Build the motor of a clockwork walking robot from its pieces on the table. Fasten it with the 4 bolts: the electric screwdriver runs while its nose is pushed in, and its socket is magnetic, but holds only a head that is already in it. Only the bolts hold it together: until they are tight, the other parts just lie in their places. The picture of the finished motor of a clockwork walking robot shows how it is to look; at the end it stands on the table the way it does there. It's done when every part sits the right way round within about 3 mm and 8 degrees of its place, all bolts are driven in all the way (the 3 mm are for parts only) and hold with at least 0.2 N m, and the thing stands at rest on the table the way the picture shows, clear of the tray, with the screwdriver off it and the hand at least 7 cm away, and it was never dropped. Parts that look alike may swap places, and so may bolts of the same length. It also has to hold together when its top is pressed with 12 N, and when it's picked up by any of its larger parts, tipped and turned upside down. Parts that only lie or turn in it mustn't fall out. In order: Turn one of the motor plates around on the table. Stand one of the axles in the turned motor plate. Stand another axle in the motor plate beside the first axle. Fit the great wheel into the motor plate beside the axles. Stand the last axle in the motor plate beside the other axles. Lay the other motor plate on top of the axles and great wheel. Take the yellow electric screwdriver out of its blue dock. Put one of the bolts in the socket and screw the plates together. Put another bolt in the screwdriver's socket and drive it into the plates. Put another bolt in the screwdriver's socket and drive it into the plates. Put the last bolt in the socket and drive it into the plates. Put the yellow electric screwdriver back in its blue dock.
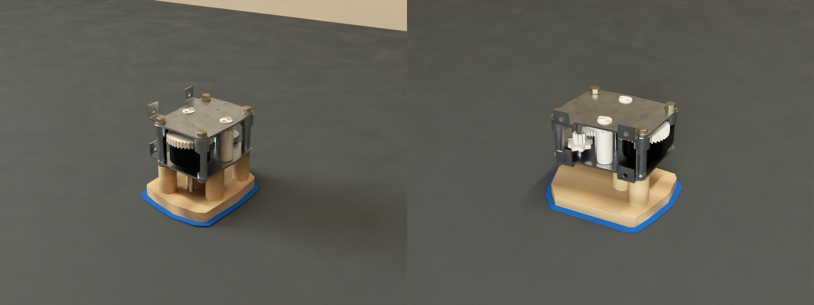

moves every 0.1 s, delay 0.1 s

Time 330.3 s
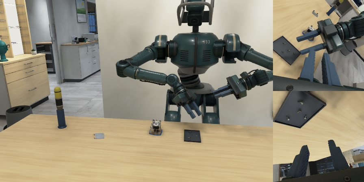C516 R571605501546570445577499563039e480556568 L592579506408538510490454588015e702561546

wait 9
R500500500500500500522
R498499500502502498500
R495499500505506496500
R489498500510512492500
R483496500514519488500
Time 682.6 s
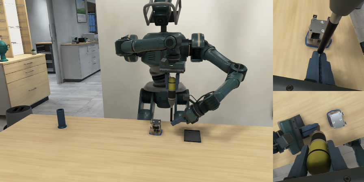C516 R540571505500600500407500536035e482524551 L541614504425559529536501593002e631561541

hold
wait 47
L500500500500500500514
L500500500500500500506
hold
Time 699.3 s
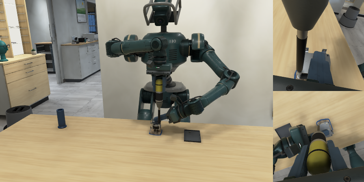C516 R525572503500600500407500536035e469526553 L520612512415541533536501593000e622569541

hold
R499501501
R498501501
hold
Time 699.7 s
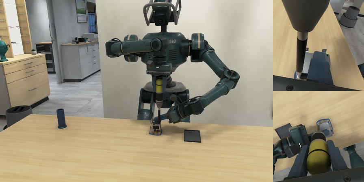C516 R525573504500600499407500536035e468526553 L520612512415541533536501593000e622569541

R499500500
R500499499
R501500499
R501500500
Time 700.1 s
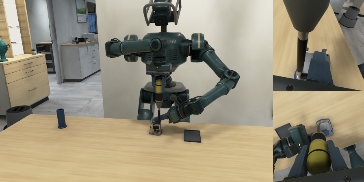C516 R525573504500600499407500536035e469526553 L520612512415541533536501593000e622570541

R501500501
hold
hold
R500499500
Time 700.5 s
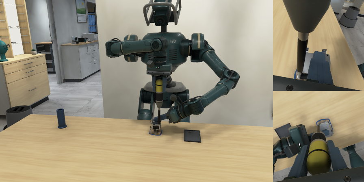C516 R525573504499600499407500536035e469526553 L520612512415541533536501593000e622569541

R499499499
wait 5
R500500500
hold
hold
R500501500
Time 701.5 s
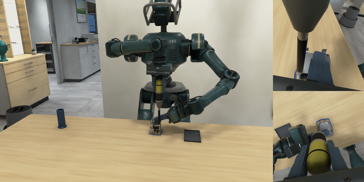C516 R525573504500600499407500536035e469526553 L520612512415541533536501593000e622569541

R500503500
R500505500
R500506500
R500506500
R500506500
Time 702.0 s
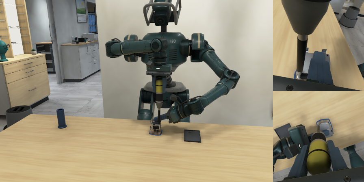C516 R525574504500600499407500536035e469527553 L520612512415541533536501593000e622569541

R500507500
hold
R499507499
hold
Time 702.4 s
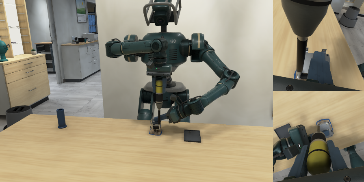C516 R525574504500600499407500536035e469527553 L520612512415541533536501593000e622569541

hold
R500508500
hold
hold
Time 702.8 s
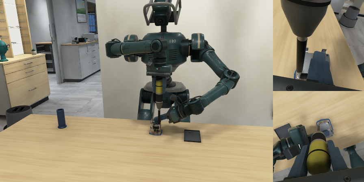C516 R525574504500600499407500536035e469527553 L520612512415541533536501593000e622570541

hold
hold
hold
R500508499
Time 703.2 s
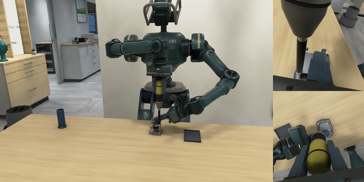C516 R525574504500600499407500536035e469527553 L520612512415541533536501593000e622570541

hold
hold
R499508500
hold
